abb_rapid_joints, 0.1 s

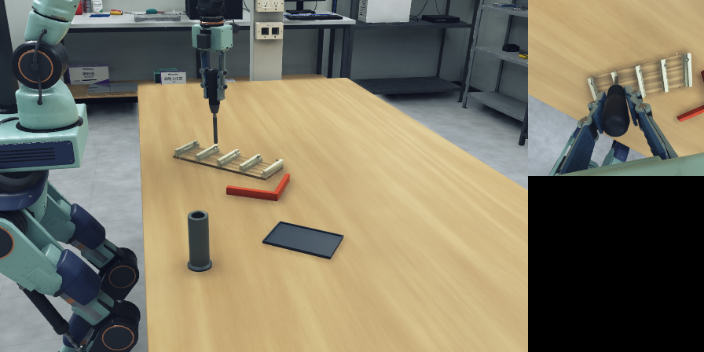R joints 3 20 30 109 -12 53 -17, 448 165 953, 1 1 -100, 75 -67 0, 32. Torso joints 306. Base. Camera 250 -1295 1330, 21 89 -40, 97 -22 2
MoveAbsJ [3.4,19.9,29.7,108.7,-11.8,53.3,-16.6], vmax, fine, tool0;
g_MoveTo 32.0;
Set_torso [305.6];
Set_base [0.0,0.0,0.0];

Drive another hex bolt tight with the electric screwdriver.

MoveAbsJ [3.3,19.9,29.6,109.4,-11.9,52.6,-16.4], vmax, fine, tool0;
g_MoveTo 0.0;
